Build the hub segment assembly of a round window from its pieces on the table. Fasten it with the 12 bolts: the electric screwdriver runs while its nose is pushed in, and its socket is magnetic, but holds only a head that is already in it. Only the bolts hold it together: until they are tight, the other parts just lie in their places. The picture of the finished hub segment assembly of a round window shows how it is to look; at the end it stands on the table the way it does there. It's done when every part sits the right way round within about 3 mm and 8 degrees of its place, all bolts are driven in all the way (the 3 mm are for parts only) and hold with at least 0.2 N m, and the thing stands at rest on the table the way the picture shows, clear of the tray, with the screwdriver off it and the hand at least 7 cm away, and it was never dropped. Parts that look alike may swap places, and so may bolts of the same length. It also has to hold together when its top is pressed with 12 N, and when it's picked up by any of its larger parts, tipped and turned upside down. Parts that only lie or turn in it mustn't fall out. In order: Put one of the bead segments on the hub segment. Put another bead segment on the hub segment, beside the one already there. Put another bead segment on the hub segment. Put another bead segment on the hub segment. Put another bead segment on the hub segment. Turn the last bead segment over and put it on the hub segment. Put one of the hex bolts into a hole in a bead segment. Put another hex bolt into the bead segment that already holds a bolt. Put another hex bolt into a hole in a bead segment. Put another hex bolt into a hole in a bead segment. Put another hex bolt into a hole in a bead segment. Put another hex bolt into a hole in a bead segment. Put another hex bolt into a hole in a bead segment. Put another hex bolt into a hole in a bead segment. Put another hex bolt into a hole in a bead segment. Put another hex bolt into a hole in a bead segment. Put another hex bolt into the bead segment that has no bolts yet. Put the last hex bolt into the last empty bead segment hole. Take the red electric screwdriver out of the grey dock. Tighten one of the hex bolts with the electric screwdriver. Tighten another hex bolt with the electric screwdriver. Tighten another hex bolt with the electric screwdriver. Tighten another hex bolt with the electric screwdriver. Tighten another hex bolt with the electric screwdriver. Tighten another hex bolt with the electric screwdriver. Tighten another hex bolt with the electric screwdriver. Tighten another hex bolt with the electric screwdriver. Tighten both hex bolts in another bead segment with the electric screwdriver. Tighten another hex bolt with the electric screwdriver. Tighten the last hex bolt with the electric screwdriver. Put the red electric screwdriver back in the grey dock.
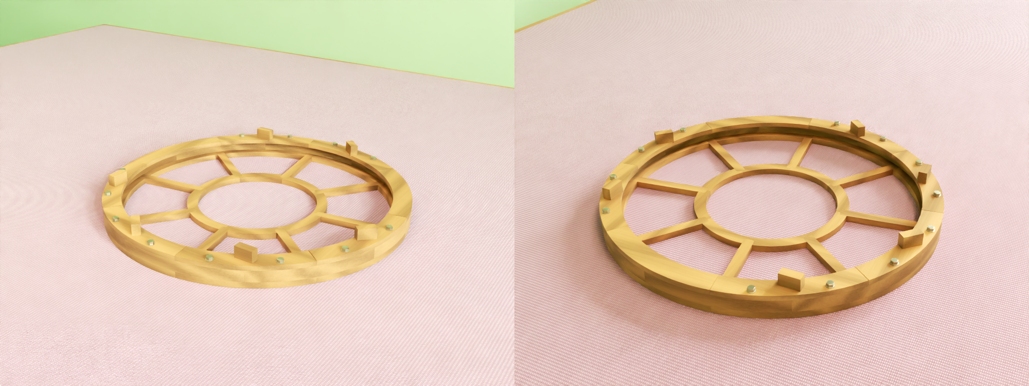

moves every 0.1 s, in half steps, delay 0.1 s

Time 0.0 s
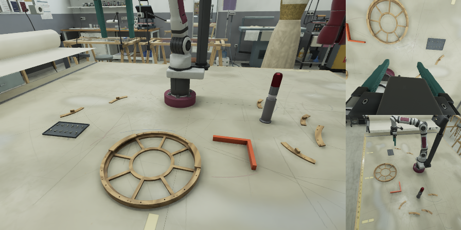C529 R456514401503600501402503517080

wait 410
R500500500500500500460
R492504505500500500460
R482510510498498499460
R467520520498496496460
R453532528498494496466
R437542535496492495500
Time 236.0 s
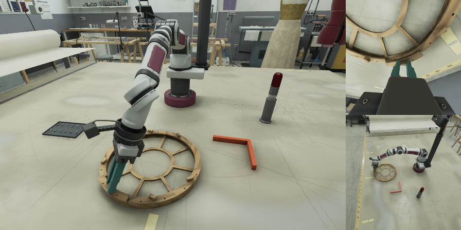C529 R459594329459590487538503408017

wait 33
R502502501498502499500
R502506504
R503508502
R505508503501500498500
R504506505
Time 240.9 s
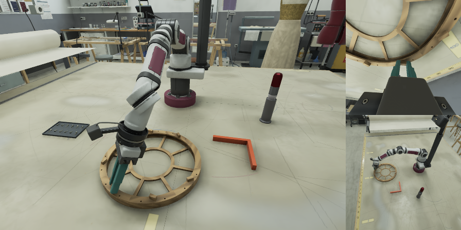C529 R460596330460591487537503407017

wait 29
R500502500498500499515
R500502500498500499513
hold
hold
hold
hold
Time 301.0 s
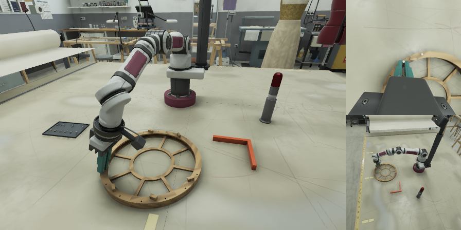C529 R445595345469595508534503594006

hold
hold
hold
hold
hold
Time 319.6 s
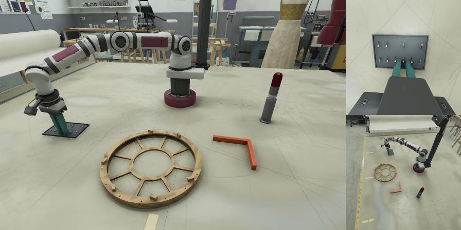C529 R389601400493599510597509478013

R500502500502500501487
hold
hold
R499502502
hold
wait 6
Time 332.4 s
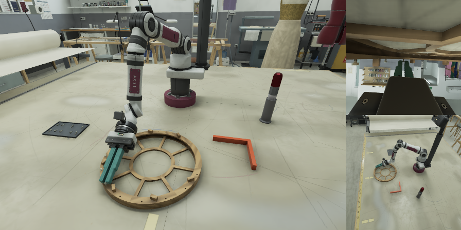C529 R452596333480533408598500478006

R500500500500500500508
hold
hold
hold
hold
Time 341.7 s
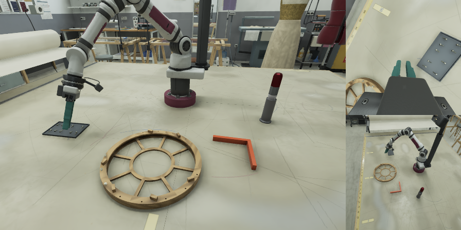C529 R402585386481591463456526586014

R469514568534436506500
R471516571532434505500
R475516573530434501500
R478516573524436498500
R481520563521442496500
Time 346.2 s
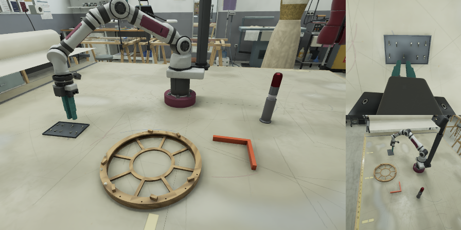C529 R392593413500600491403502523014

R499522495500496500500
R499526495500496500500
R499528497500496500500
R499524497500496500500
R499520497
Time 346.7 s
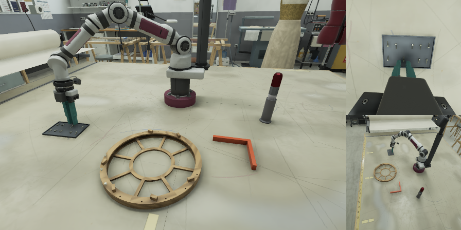C529 R392600412501600491402503520014

R499512497
hold
R499504497
R499504497499498502486
hold
R500504500500500500500
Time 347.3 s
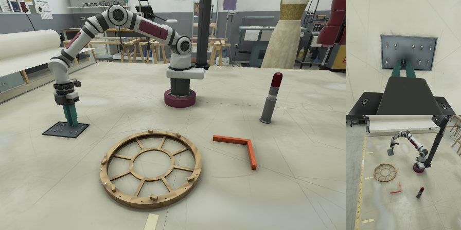C529 R392601412500600491402502519014

hold
hold
hold
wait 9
R500496500
R499486502
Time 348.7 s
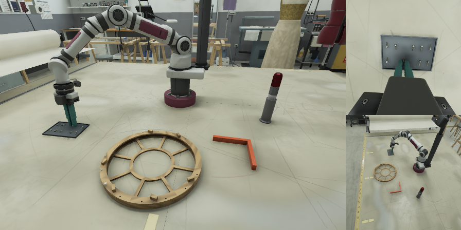C529 R392601412501600492402502519006

R501472498500498500500
R503458495500494500500
R511452481504486500500
R519450465506474501500
R531458444511460502500
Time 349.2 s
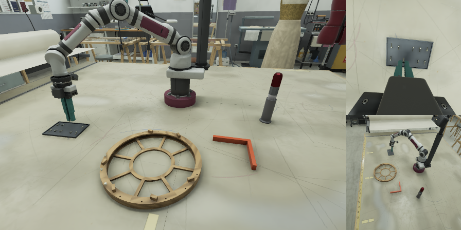C529 R394591408500600494400501509006

R540466429514448504500
R550474420515440506500
R554480418513436505500
R556486414512432507500
R555490412514432508500
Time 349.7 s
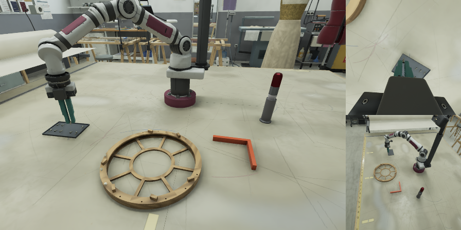C529 R405585390496600505407498463006

R557490413512434512500
R559490417509436512500
R563494419508434514500
R567496419507434516500
R565496418505436519500
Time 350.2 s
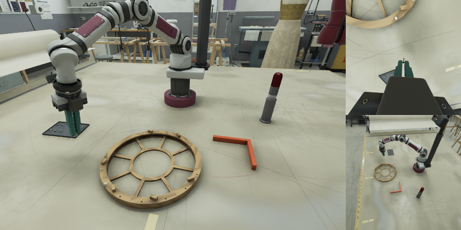C529 R423583367478597509449496414006

R563496414502436520500
R563502414501436522500
R562508416501438526500
R566512416499438530500
R571514416497438528500
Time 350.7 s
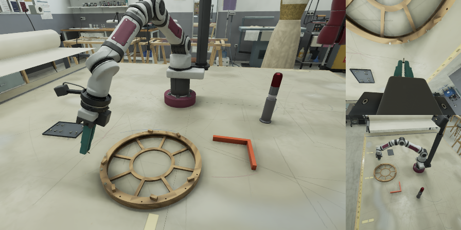C529 R439584347456590493504494400006

R574512416495440532500
R573512420494442534500
R573516429494446534500
R568516436495452532500
R556518449495462525500
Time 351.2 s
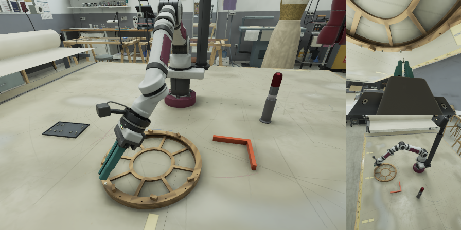C529 R458588328442574466551500414006

R540520464496474519500
R522518483497484510500
R509514493
hold
R499504502
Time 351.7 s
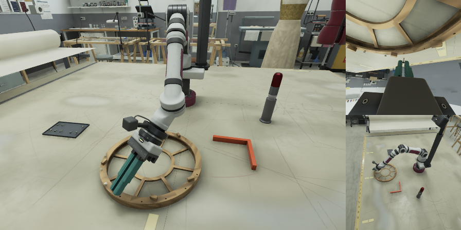C529 R463592323441568456562503422006

hold
hold
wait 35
R502506501502500501500
R502514501
R502514501501498503500
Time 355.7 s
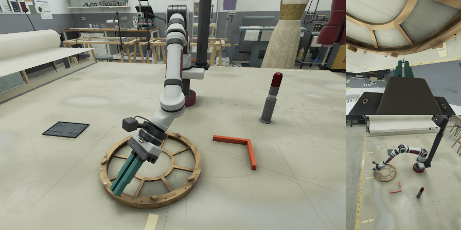C529 R463592324441568457562504422006

R501510498
R501508498
R500508500
R499504502499500502500
R499502502497500505500
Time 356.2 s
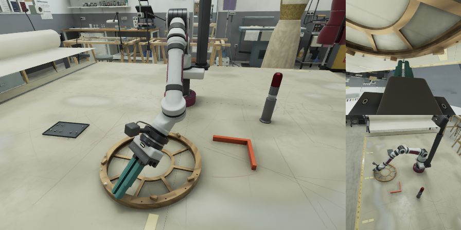C529 R463595324441568456563505422006

R500502500489500514500
R502502501482502522500
R503500502479502527500
R503500502479500527500
R503500502480500525500
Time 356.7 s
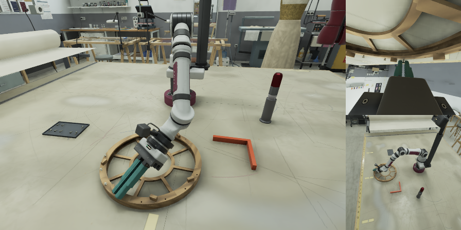C529 R464596324430551449561505421006

R504502500480500521500
R504502500486500515500
R504500500491498511500
R502500501
hold
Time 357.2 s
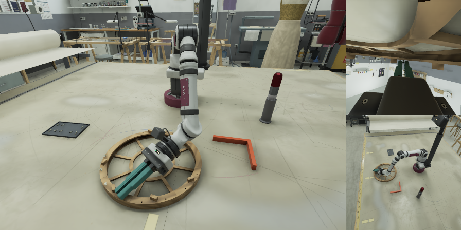C529 R464596324425534444561505421006

hold
hold
hold
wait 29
R500500500500500500515
R500500500500500500507
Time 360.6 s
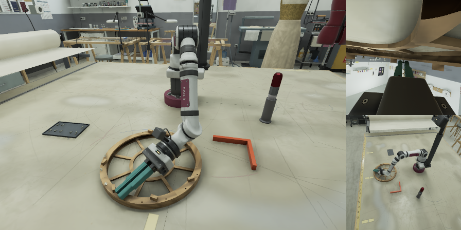C529 R464596324425533443561505421006

hold
hold
hold
hold
hold
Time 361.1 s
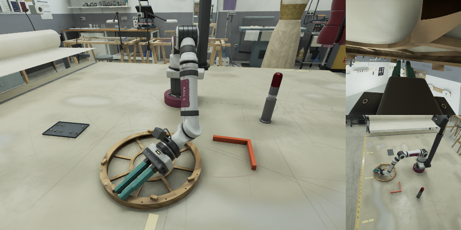C529 R464596324425533443561505421013

hold
hold
hold
hold
hold
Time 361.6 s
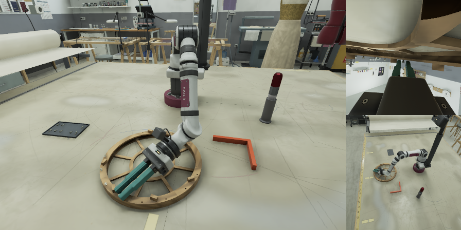C529 R464596324425533443561505421013

hold
hold
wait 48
R500498500
R500492500
R497484501497502498500
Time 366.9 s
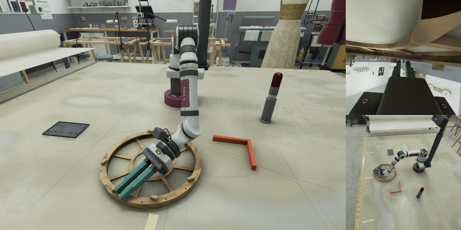C529 R464596324425533443561505421013

R489474503493508491500
R478470506487514483497
R466470510477522472507
R456476516470528464500
R450484521465536458500
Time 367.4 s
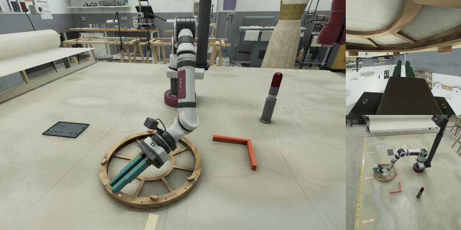C529 R460590325424537447554490416010

R449490523461540456500
R448492525459542455500
R447494527459544455500
R446494528460546458500
R448494529461546460500
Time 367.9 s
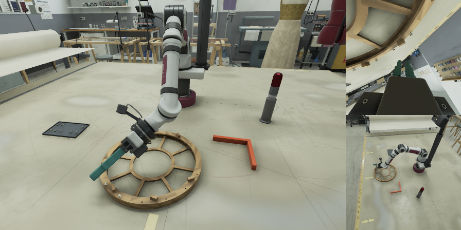C529 R448587330425550458511447416010

R450490529460546462500
R454490531462548463500
R451492531462550463500
R451496531463552464500
R452496530462552466500
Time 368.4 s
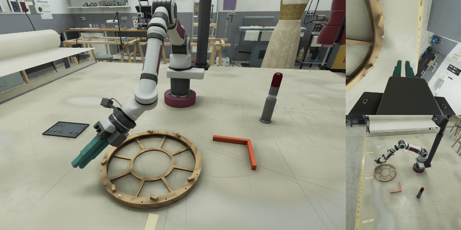C529 R435584337429563469459427446010

R451498531461552468500
R450498533463554469500
R454498533465556470500
R458498535465558472500
R460498536464558474500
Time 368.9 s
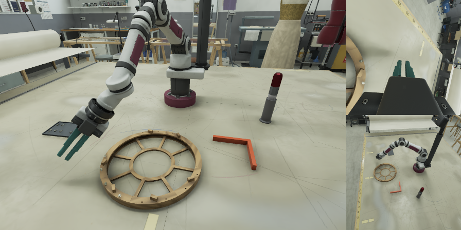C529 R422583345436574478424435500010

R460500539464558474500
R462502540467558473500
R462504540469560474500
R463506538468562476500
R461506537468562479500
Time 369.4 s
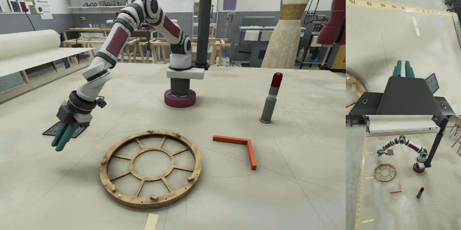C529 R411583354445582485427462557010

R463506538470562480500
R463504538473562479500
R465502540473564479500
R464504541472566481500
R466506541474566482500
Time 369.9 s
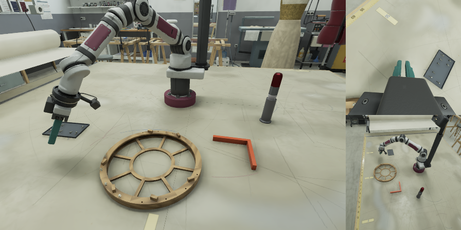C529 R401584365455589490467494594010

R466508541475566483500
R466508541477566484500
R468508542479566485500
R470508543479568485500
R470510543480568486500
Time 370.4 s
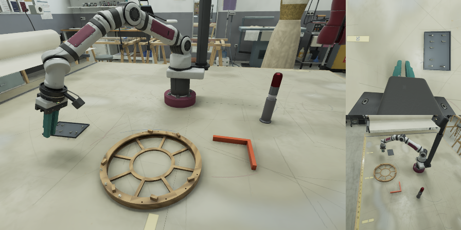C529 R392586376464593494526516595010

R470512543480568486500
R472510544482568487500
R472508546485570486500
R472506546485570486500
R475508546487570487500
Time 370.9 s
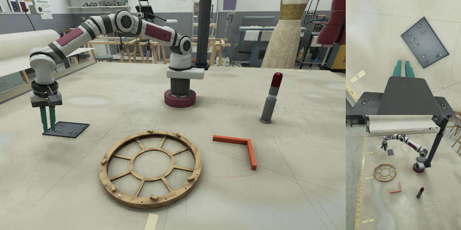C529 R385588388474597497578522558010

R476510544488568488500
R476510539488566488500
R481514533492556490500
R486516527495544492500
R492516516498526496500
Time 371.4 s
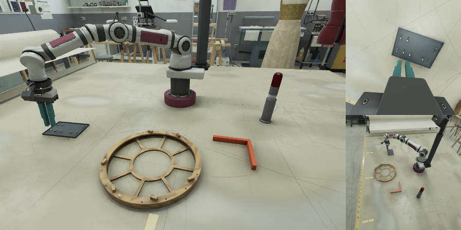C529 R379591399484599499599516502010

R497512510499514497500
hold
hold
R500500500
hold
hold
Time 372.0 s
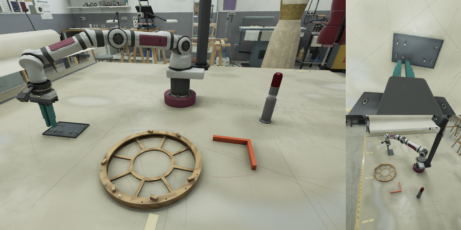C529 R379593402487599500599513489010

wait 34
R499504502
R499508502
R498516503
R496522502
R498526503
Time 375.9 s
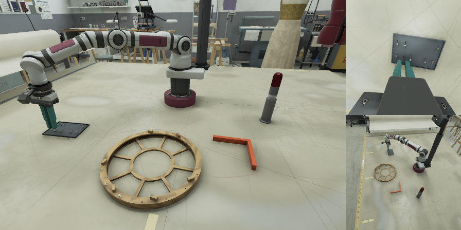C529 R378596402487599500599513489010

R499526502
R499522502
R500514500
R500508500
R500504500
